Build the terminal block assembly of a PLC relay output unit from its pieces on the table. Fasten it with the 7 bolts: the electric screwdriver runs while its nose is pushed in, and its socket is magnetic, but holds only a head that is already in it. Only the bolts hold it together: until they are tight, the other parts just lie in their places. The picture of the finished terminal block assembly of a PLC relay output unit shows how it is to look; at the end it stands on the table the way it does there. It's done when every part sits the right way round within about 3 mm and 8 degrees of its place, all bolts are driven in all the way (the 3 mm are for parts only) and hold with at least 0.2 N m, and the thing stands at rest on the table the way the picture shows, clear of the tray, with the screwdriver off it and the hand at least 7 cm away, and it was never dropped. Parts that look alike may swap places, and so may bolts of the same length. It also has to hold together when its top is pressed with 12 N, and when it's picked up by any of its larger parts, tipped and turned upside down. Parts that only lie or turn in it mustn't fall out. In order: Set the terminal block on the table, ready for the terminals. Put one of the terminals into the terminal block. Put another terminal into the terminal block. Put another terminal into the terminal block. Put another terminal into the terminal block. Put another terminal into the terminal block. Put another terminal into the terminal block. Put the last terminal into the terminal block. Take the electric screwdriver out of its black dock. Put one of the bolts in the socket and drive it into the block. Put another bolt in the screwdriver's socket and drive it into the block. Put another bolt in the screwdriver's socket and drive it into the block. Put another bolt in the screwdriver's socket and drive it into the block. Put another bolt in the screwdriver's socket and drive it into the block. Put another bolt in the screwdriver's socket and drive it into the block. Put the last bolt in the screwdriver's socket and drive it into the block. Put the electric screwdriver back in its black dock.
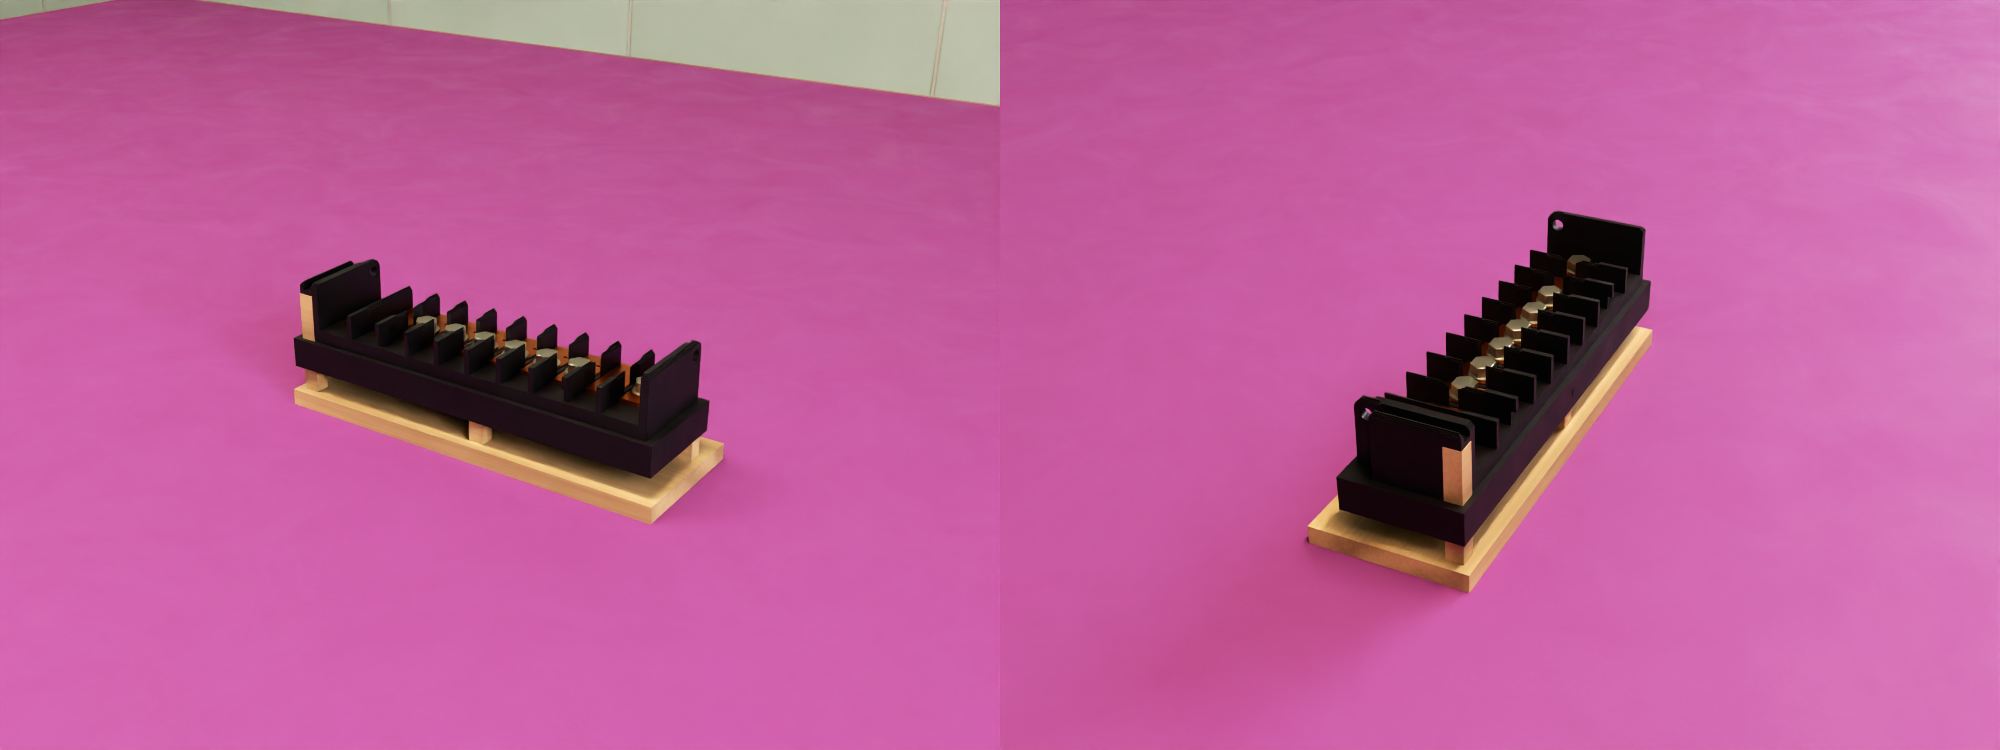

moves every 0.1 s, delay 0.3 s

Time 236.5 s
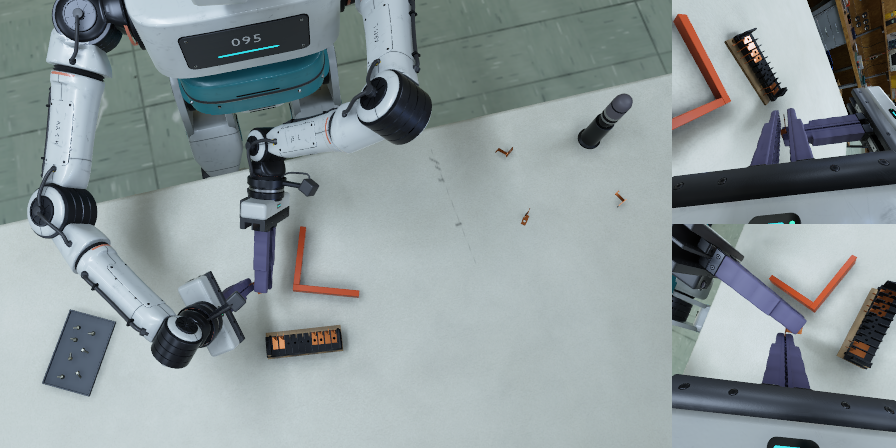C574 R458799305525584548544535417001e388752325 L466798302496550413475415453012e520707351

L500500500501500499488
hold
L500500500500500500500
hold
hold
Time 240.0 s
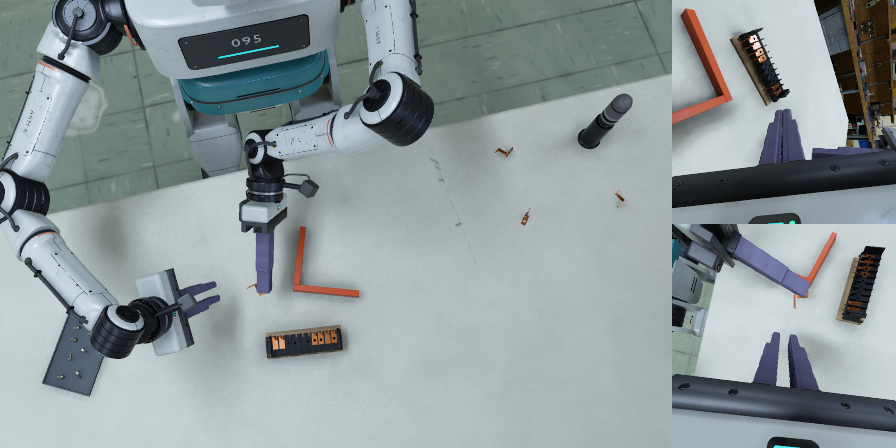C574 R439792301535587534521528406014e361747334 L468798301499553415489415448000e523710350

R470505507500513500500 L514507491507476523500
R480503505500508500500 L515507491506476523500
R490501502 L514507491506475523500
R497501500500501501500 L514508492506475523500
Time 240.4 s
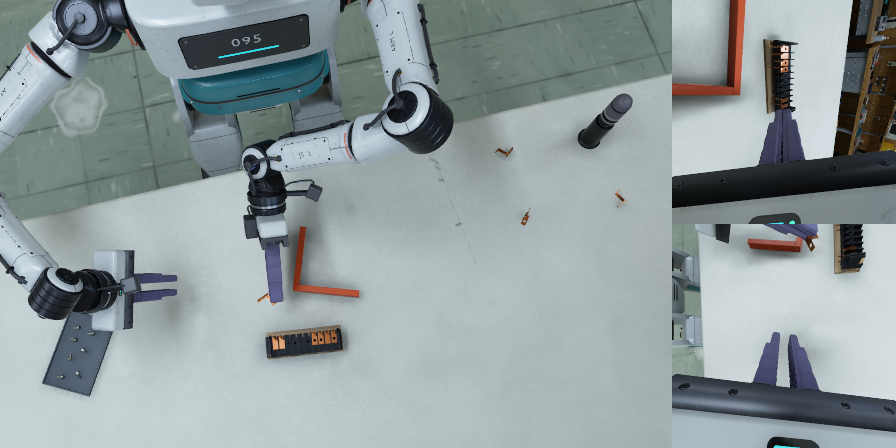C574 R419796306542589519493524403014e342745349 L474801296510564423541427445000e532717350

R499501499 L513507493506475522500
L512506493506475522500
L511506493506475522500
R500500500 L510508493506476521500
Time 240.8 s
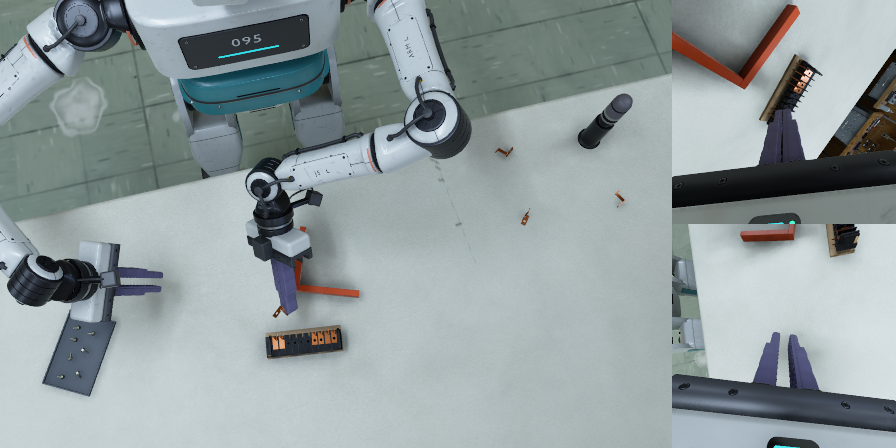C574 R417796306542589518489524404014e340744351 L479804293513573433577450461000e541724352

L509509494505477520500
L507511496505480517500
L505512497504485513500
L504512497502490508500
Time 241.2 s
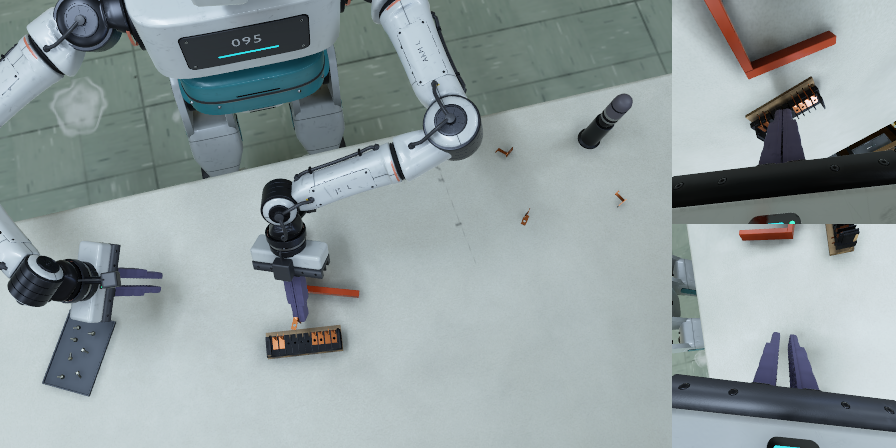C574 R417796306541589518490524404014e340744351 L484807290510583446598483492000e547731354

L502511498501495503500
L500507500500499501500
L499504501
hold
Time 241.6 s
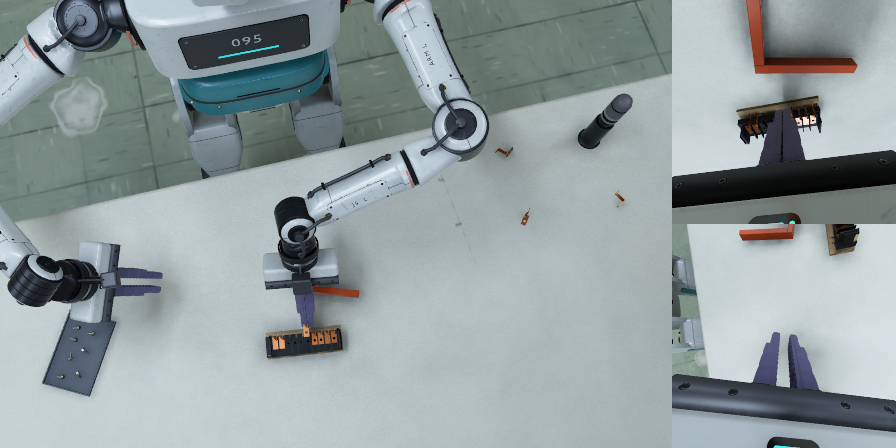C574 R417796306541589518490524404014e340744351 L486812288506588452599500513000e548736355

hold
L500500500
hold
hold
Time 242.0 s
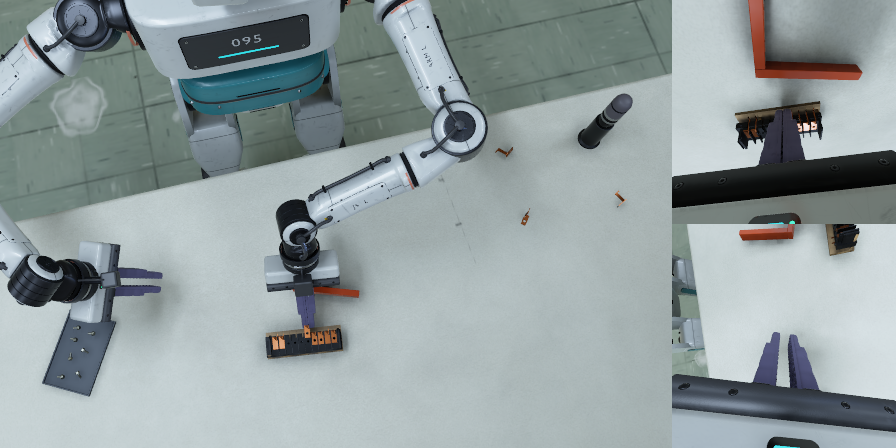C574 R417796306541589518490524404014e340744351 L486814288506587452599500512000e548737355

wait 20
L500501499
L500502498
L500503498
L500503499499500499500
L500503499
L499503500500500500500
L500503500
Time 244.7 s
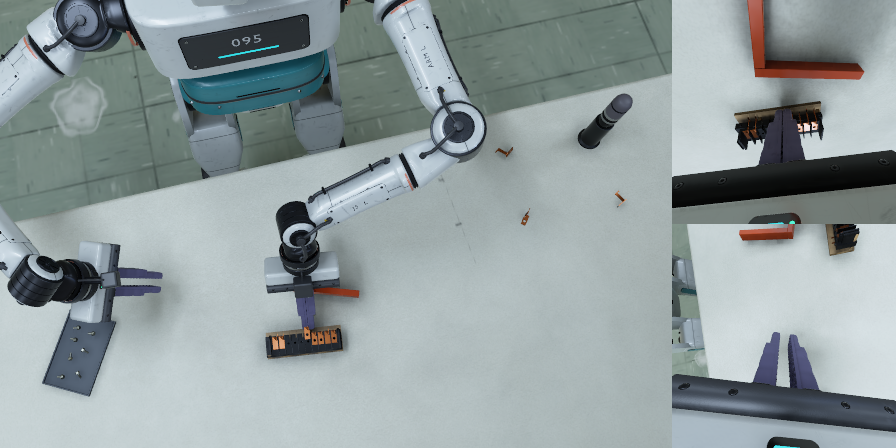C574 R417796306541589518490524404014e340744351 L486814287506587451599500513000e548737355

L500503500
L500505500
L500504500
L501502499
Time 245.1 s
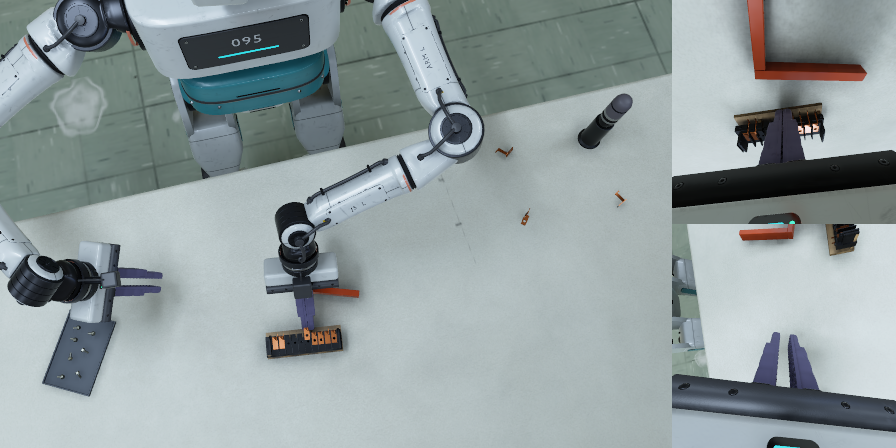C574 R417796306541589518490524403014e340744351 L486816287507587451599500513000e548738355

L501501498
hold
L500500499
hold
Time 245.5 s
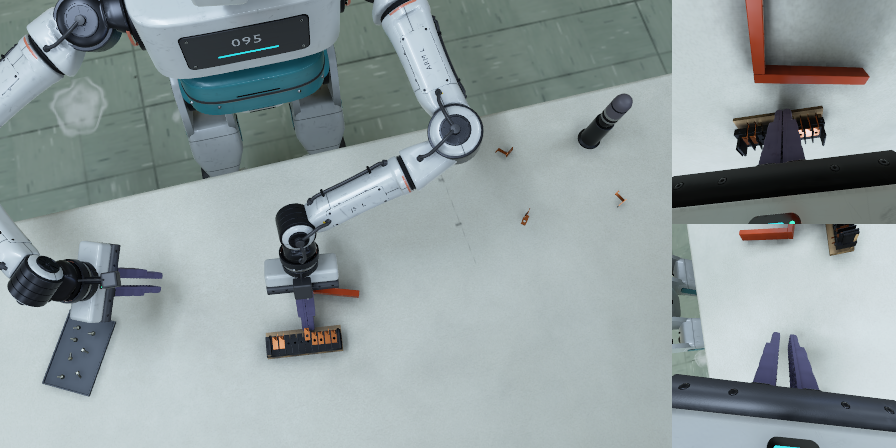C574 R417796306541589518490524404014e340744351 L486817287507587451599499512000e547739355

L501500499
L501500499500500500514
L500500499500500500507
L500500500
hold
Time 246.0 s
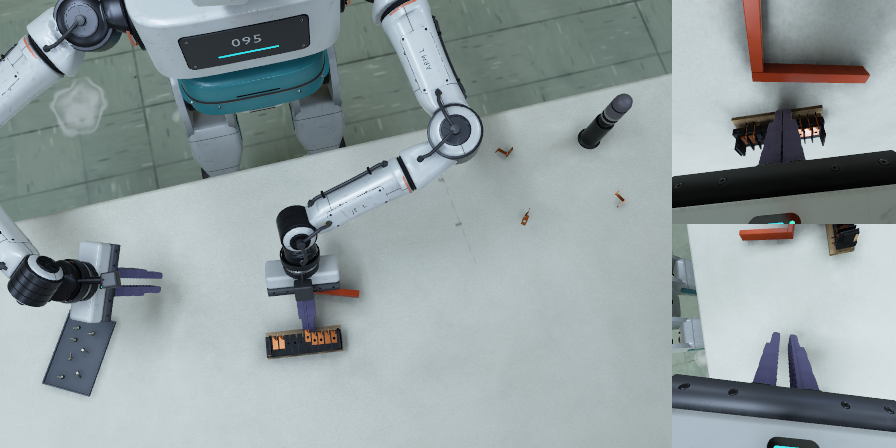C574 R417796306541589518490524404014e340744351 L486817287506587451599500512000e547739355

hold
hold
hold
hold
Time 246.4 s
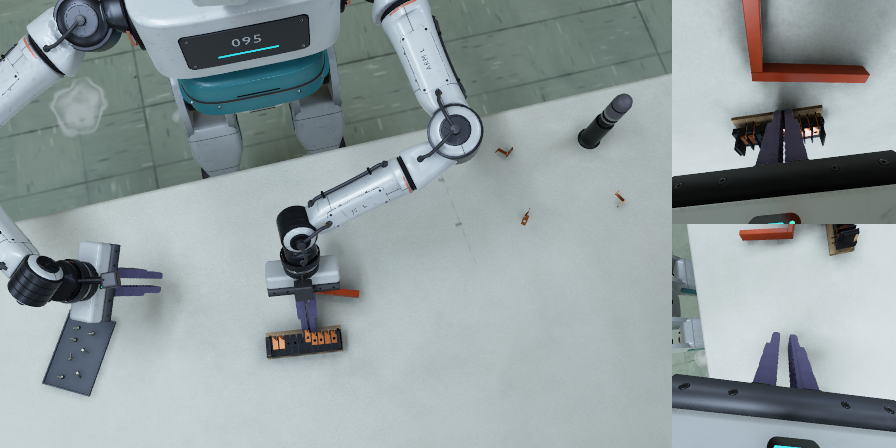C574 R417796306541589518490524404014e340744351 L486817287507587451599500512004e547739355

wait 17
L500500502
L500500503
L500499504
L500498505
L499496504501500500500
L498495503504499500500
L498496502509499501500
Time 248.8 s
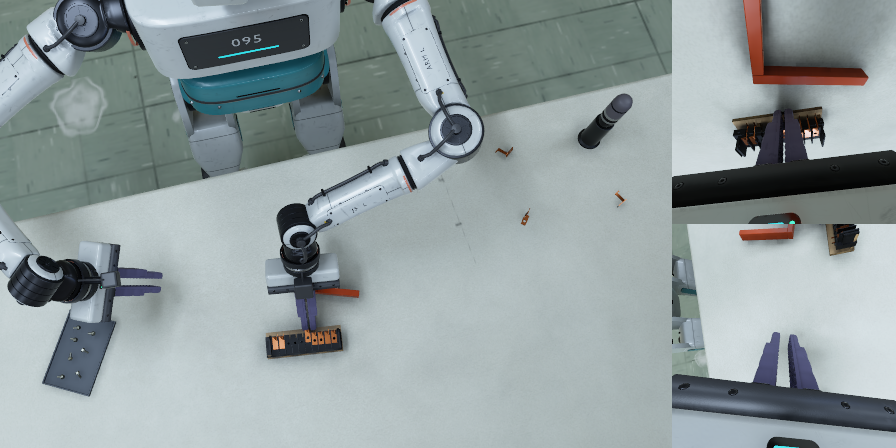C574 R417796306541589518490524404014e340744351 L486817288506587451599500512004e548739355

L499497501514500502500
L498497500516500502495
L497497500514500502500
L498498499511499502500
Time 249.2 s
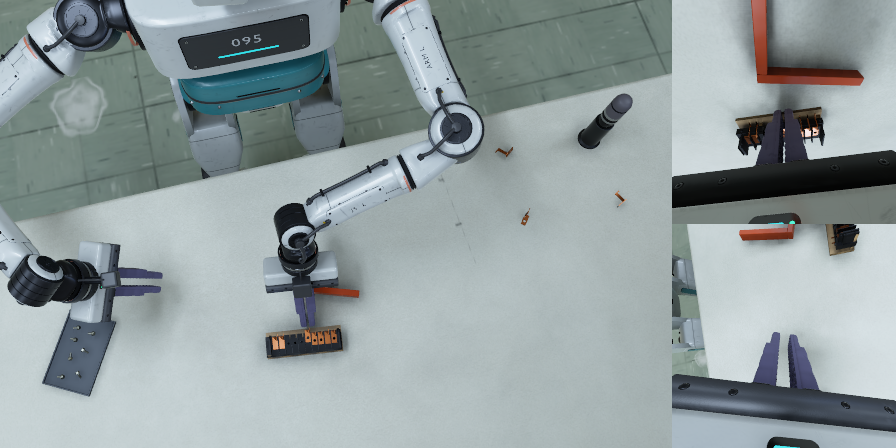C574 R417796306541589518490524404014e340744351 L486815289505593463599499513004e546737354

L499499498508499501500
hold
L500500498
L501500497
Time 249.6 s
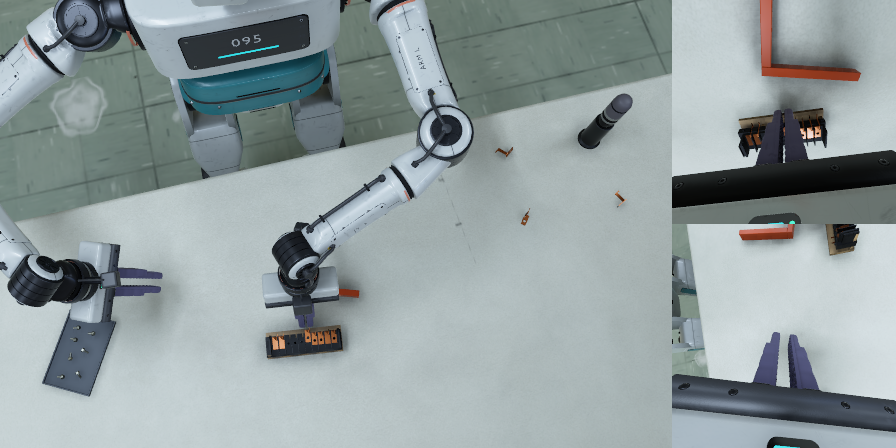C574 R417796306541589518490524403014e340744351 L485814289503598479599500514000e541737352

hold
L501499498
hold
L502500499
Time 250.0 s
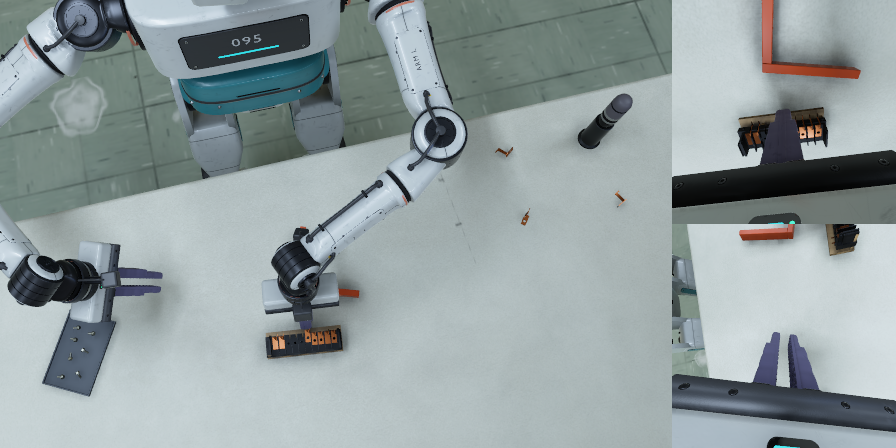C574 R417796306541589518490524403014e340744351 L485814288503598481599500514000e540737352

hold
L501501499
L501500498
L501500498
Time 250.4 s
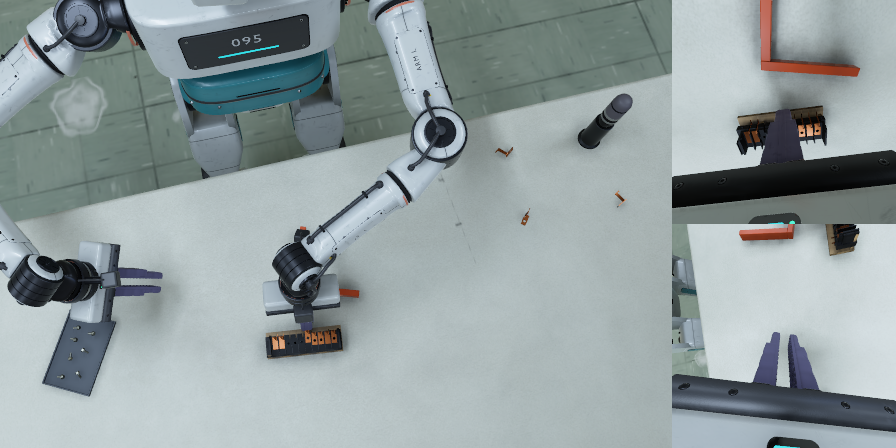C574 R417796306541589518490524404014e340744351 L485814287503598480599500514000e540737352

L500500498
L500500498
L500500498
L500500498
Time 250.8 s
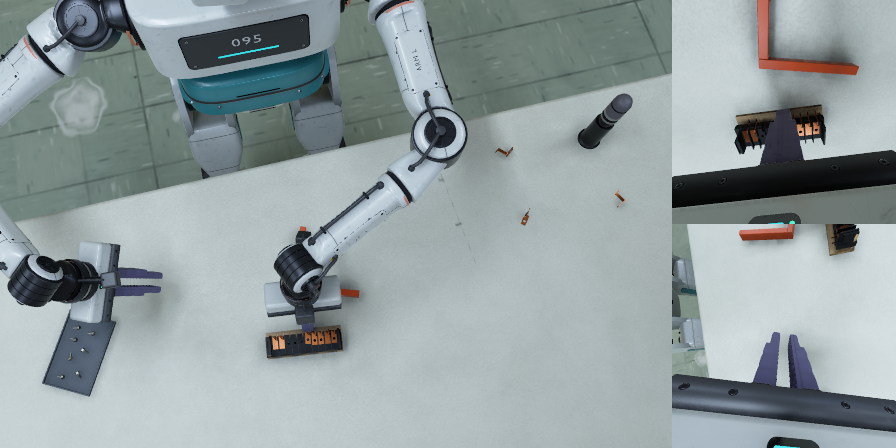C574 R417796306541589518490524404014e340744351 L486814287503598480599500514000e540737352

hold
hold
hold
L501500501
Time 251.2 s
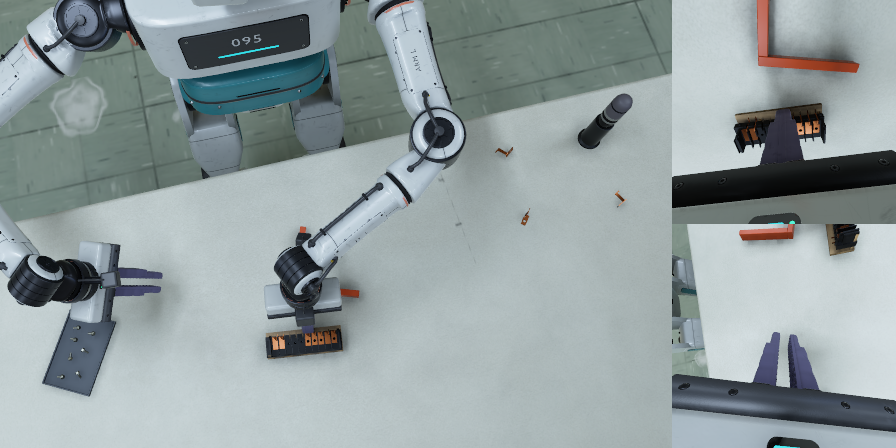C574 R417796306541589518490524404014e340744351 L486814286503598480599500514000e539737352

L500498503
L500496505
L500494505
L499492505
L499492505
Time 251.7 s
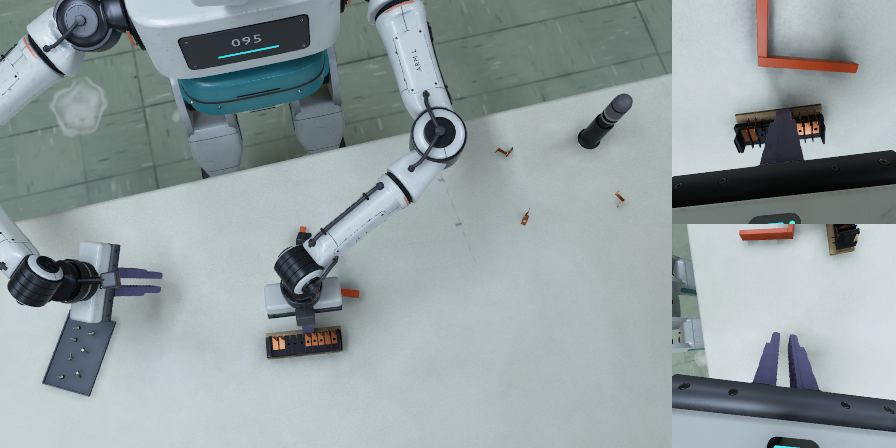C574 R417796306541589518490524404014e340744351 L486814287503598480599500514000e540736352

L499493504
L500495502
hold
hold
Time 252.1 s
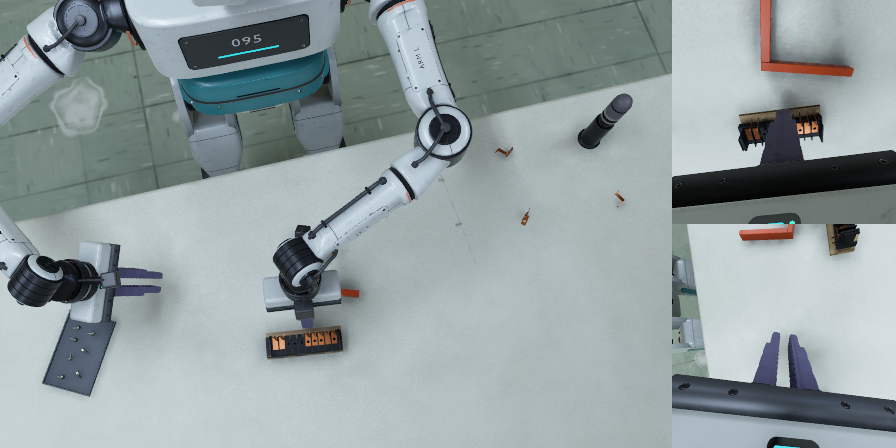C574 R417796306541589518490524404014e340744351 L485810289503598480599500514000e542735352

L499500500
hold
hold
hold
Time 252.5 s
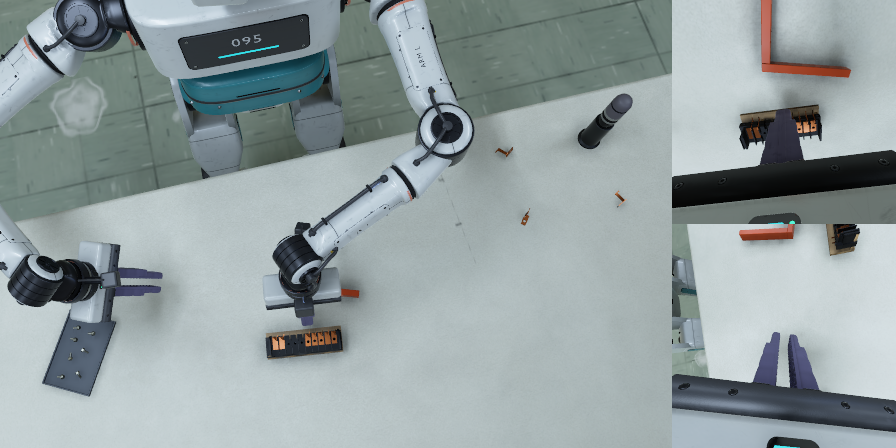C574 R417796306541589518490524404014e340744351 L485809289503598480599500514000e542734352

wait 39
L501498501
L503495501500498500514
L511493504501493501500e509493503
L520493507501488502500
L532495510501481503500
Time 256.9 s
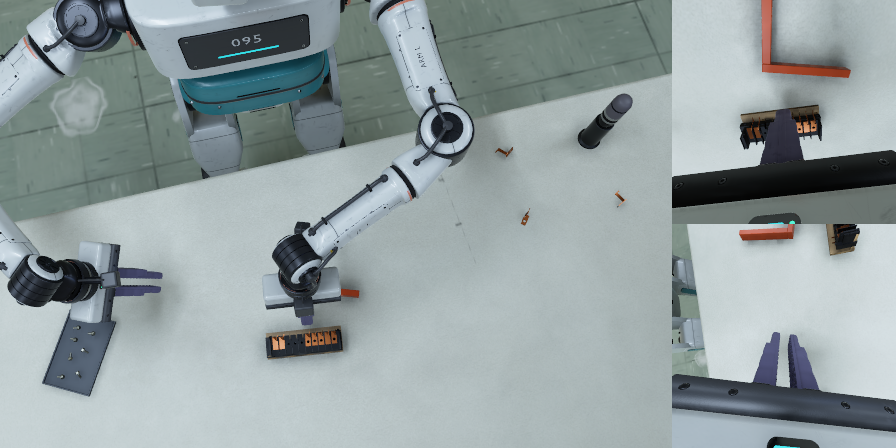C574 R417796306541589518490524404014e340744351 L486808290503598480599500515000e542734352

L541498513502475503500
L546500515502473503500
L547502516502472504500
L547502518502471504500e532498521
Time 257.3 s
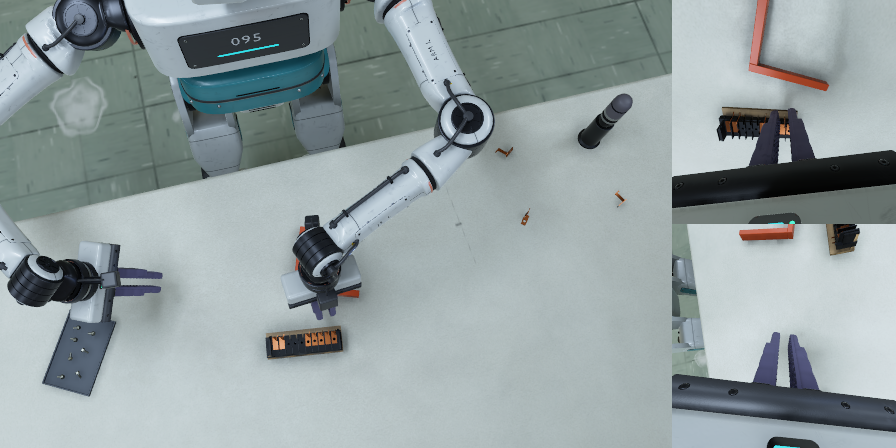C574 R417796306541589518490524404014e340744351 L502806294505599484588504547014e553732357

Re499500500 L545500519502471503500
L544499520502471503500
L544500520502471503500
L545502520502471503500
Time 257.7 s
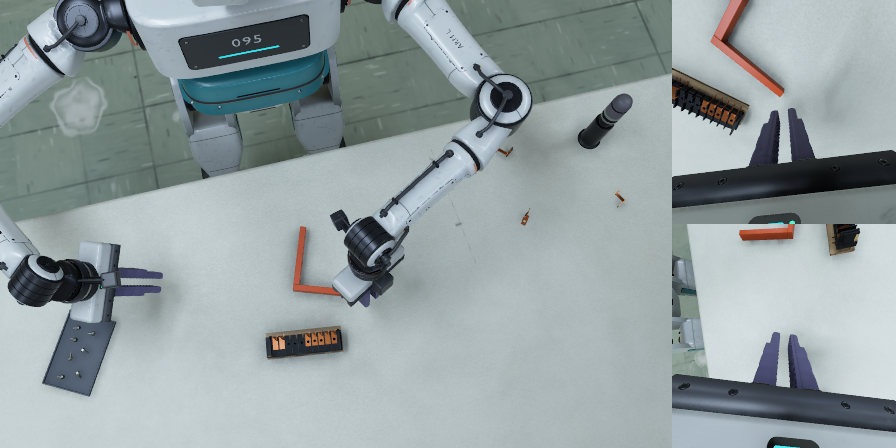C574 R417796306542589518490524404014e340744351 L523806302505599488559507580014e568732367

L545500520502471503500
L544500521501471503500
L544501520501471502500
L545501520502471502500
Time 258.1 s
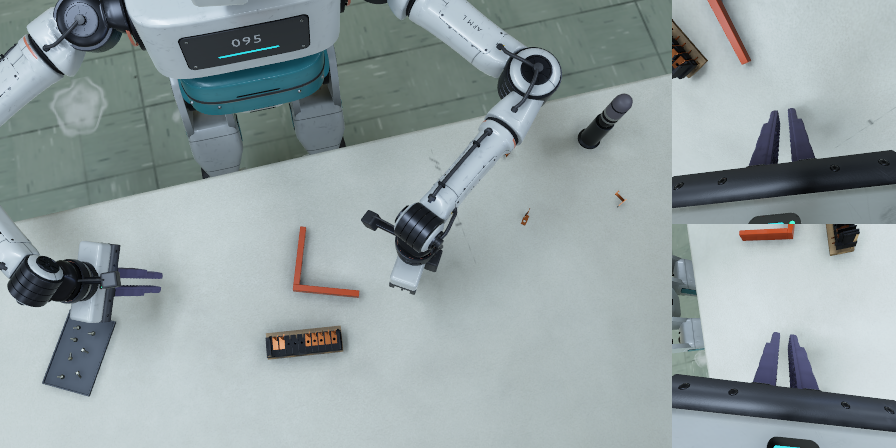C574 R417796306542589518490524404014e340744351 L544807312504600492517507598014e579732380

L544501521502470503500
L544500522501470503500e514496530
L544499523501471502500
L542499524501471502500
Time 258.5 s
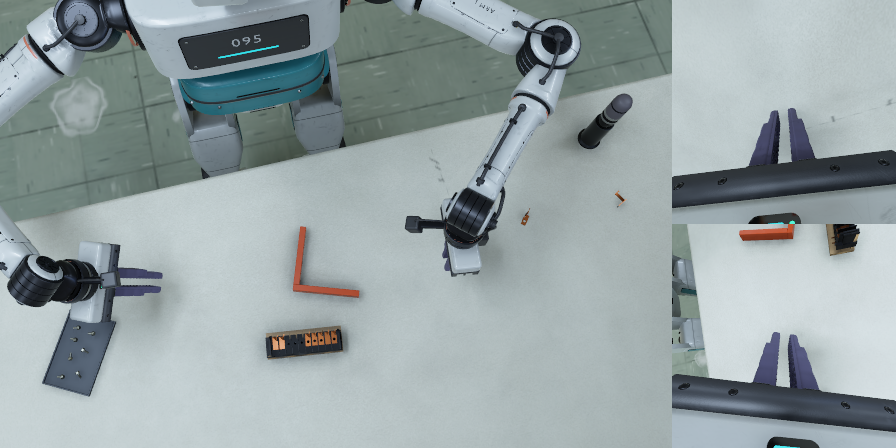C574 R417796306542589518490524404014e340744351 L561807320503600496477505597014e587733393

L541499524501470502500
L541499523501470502500
L539499523501471502500
L533500520501476501500
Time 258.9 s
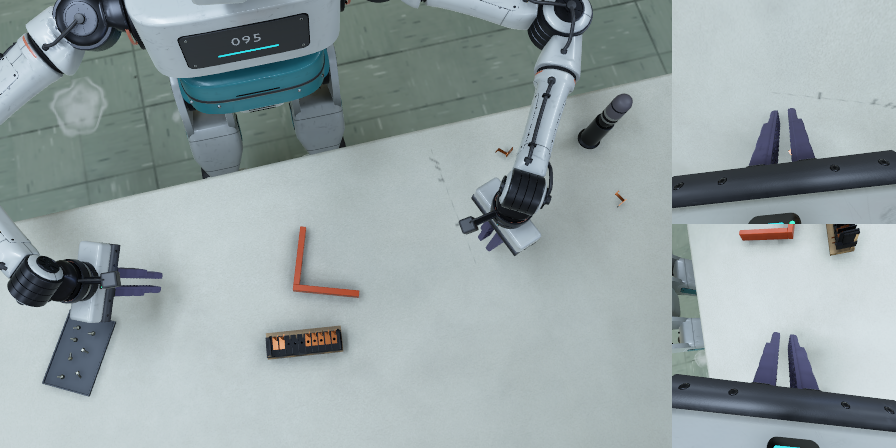C574 R417796306541589518490524404014e340743351 L581807331501600497436502577014e592732407

L525501516501482501500
L516501510501489501500
L508500504501495500500
hold
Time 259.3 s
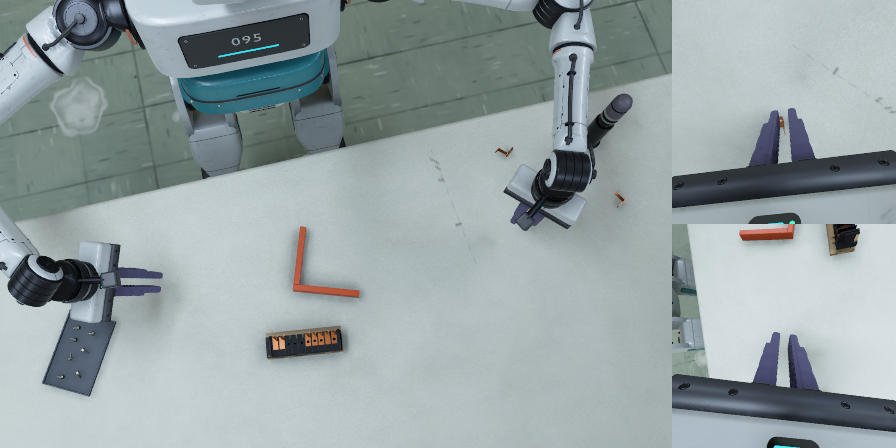C574 R417796306541589518490524404014e340743351 L596807341498600499411499546014e594731416

L500499500500500500500
hold
hold
hold
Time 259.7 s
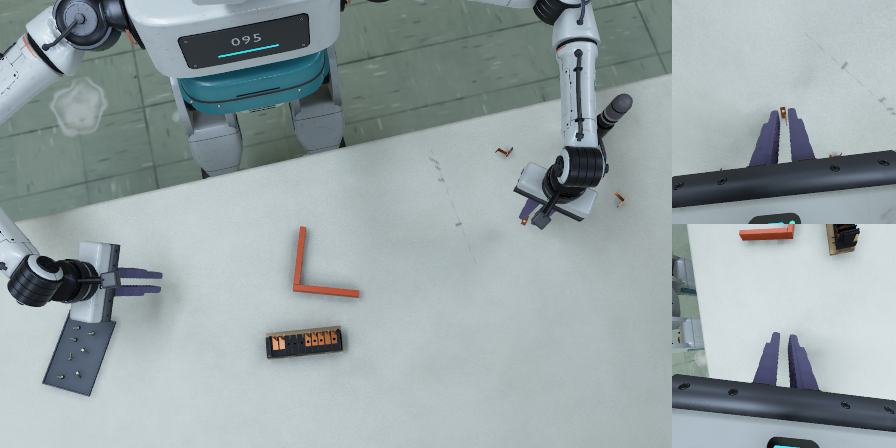C574 R416796306541589518490524404014e340743351 L597807341498600499410499543014e594731416

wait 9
L500501501
L501503502
L502506503
L502509504
L502511505
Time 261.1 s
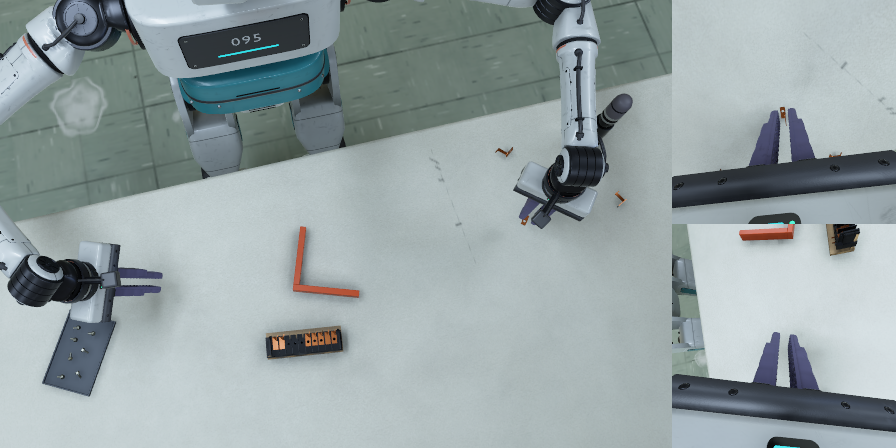C574 R417796306541589518490524404014e340743351 L597807342498600499410499544014e594731417

L502512505500500499500
L502512504
L501511502
L501509501
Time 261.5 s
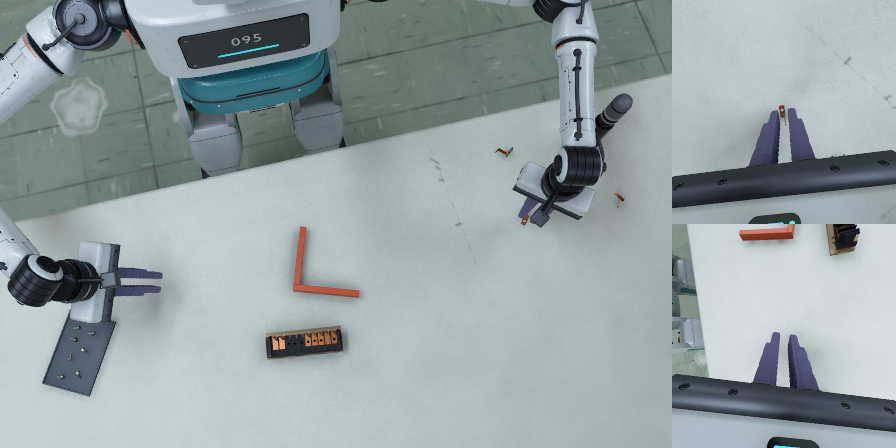C574 R417796306541589518490524404014e340743351 L598812344499600499410499544014e594732418

L500506500
L500503499
hold
hold
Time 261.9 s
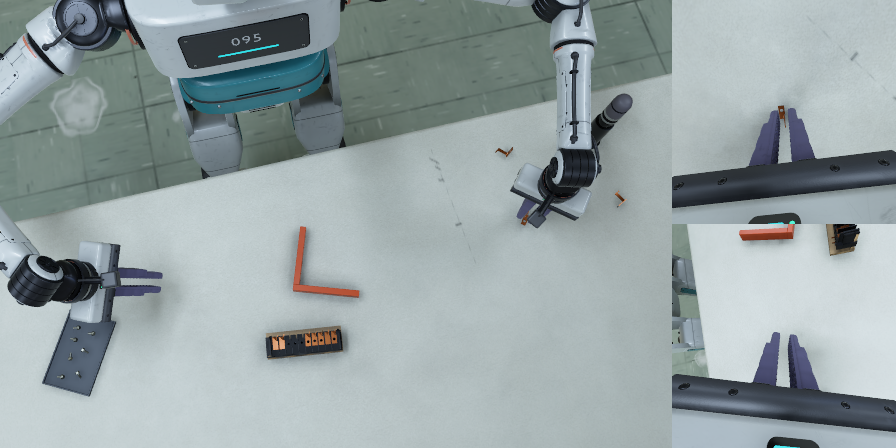C574 R417796306541589518490524404014e340743351 L599816344499600499410499544014e594733418

L500500500500500500486
hold
hold
hold
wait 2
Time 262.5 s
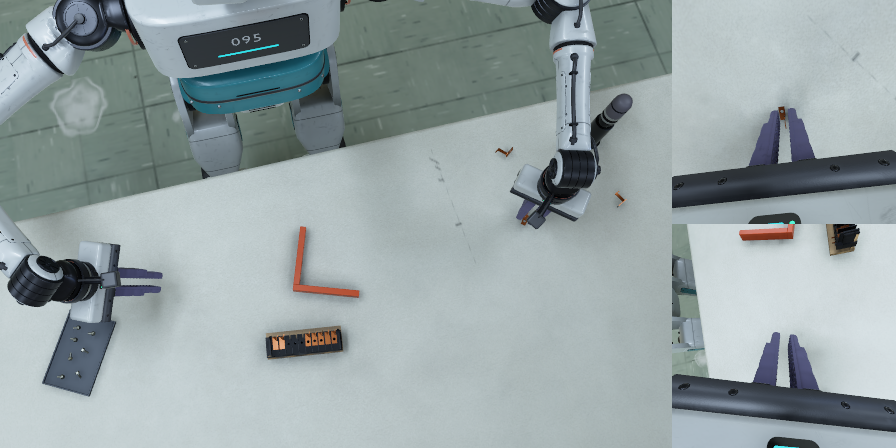C574 R417796306541589518490524404014e340743351 L599816344499600499410499543008e594733418

hold
hold
hold
hold
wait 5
